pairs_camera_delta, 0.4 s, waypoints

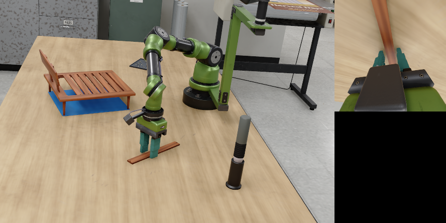R -60 130 1518, -10 91 40, 71 35 -61, 36. Camera 748, 10 -91 -40

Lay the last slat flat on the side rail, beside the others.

position x=+0 y=-1 z=+0 rotation rx=+0.0 ry=+0.0 rz=+0.0 grip=-36
